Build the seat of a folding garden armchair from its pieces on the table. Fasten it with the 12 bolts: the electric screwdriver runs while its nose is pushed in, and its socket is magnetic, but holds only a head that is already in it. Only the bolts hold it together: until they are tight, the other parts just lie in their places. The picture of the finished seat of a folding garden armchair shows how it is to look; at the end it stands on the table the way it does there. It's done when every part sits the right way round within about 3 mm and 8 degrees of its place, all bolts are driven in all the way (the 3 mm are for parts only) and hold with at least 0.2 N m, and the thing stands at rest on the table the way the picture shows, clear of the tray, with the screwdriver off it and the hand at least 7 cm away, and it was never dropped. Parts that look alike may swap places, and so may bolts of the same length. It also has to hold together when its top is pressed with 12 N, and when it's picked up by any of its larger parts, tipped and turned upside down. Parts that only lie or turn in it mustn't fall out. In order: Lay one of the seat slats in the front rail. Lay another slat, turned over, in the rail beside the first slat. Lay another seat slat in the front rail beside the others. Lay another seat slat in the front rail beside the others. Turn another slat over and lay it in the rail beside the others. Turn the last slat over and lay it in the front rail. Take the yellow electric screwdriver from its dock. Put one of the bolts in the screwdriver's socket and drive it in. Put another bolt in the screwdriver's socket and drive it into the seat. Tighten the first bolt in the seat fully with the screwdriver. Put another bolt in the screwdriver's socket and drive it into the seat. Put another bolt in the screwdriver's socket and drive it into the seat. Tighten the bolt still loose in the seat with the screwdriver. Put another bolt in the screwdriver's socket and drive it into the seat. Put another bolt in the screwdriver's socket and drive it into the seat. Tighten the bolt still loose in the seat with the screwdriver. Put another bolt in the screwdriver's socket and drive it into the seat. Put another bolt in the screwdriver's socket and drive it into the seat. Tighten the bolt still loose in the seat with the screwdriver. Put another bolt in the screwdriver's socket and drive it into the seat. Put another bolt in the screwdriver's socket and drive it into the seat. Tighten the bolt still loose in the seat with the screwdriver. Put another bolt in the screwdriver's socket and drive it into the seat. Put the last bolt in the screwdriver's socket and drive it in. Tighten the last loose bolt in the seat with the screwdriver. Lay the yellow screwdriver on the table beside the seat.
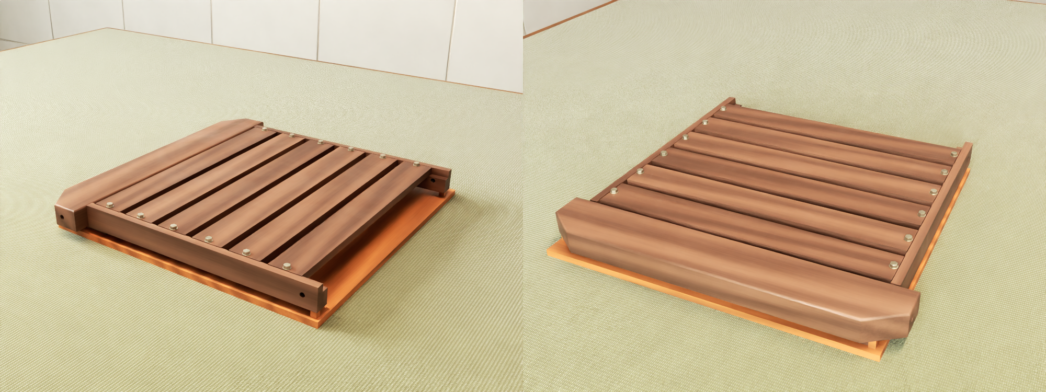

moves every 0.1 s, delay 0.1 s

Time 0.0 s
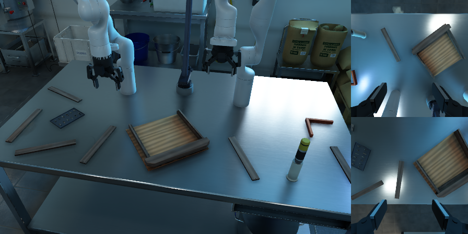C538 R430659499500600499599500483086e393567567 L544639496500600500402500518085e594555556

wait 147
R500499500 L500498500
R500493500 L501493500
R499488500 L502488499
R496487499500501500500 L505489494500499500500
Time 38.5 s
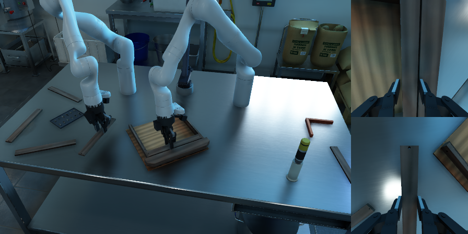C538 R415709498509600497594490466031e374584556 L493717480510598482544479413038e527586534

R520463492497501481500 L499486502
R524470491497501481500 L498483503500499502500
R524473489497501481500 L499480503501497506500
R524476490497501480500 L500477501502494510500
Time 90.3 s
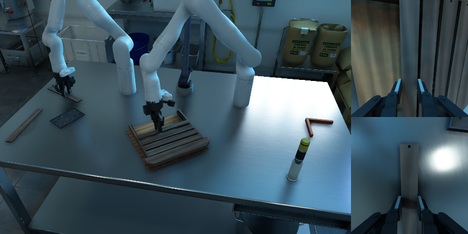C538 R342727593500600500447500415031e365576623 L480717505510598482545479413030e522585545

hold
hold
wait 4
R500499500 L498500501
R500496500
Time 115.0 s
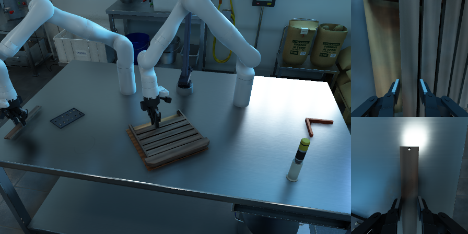C538 R308718519501600500402501519031e353596569 L475718515509598482544480413038e519585554

R523464494499508491500 L499492502
R535469490499511489500 L499489502
R540471486499512488500 L498486503
R545476483500512486500 L498480502500501502500
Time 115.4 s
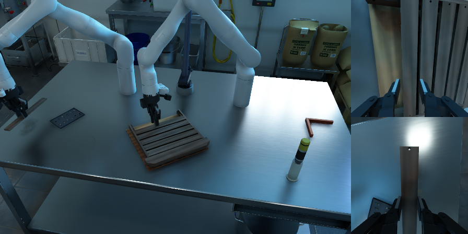C538 R321704515515599497407515533031e357591571 L475713515508598481544480413038e521583555

R545481485501512486500 L498474501502503505500
R545484486501512485500e501499500 L500469495503505510500
R544485487502512485500 L503470490504506513512
R542486488503512485500 L505473487505507515500
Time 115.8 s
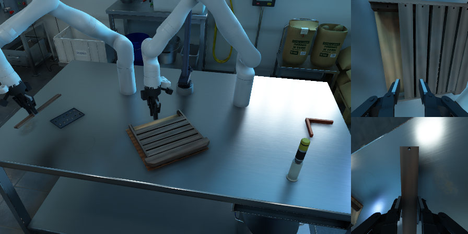C538 R339696509533594495419532549031e358589570 L475702514495599485540488409038e534573552

R542487488503512486500 L505475484505508516500
R540489488503511486500 L506478483504508515500
R538490488503510487500 L506481484504507515500
R536491489503510487500 L506482484504506515500e547493469
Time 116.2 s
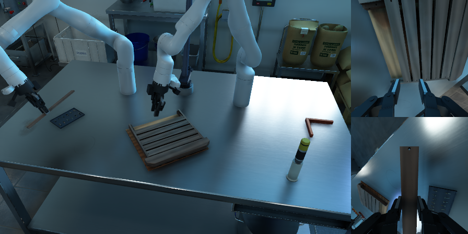C538 R356691504550586492436543563031e359589569 L477692508473596492531501405038e552566543

R534491489503509487500 L507483484503506514500
R532490490504508488500 L506483485502506514500e547500468
R532489490504508488500 L505484486502506514500
R532489491505508488500 L505485485502506515500
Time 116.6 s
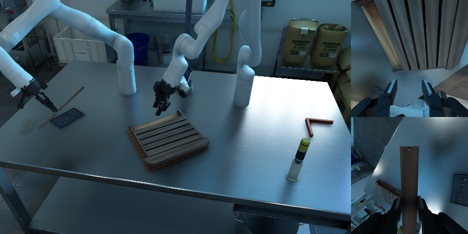C538 R371687499563577489452549573031e360589567 L480685501454589497522508403050e571565531

R532489492505509487500 L504484486502507515500
R534488490506509486500 L506483485502507516500
R535487488506509485500e496506497 L505480484502507518500
R539486488507508485500 L507480482502506518500
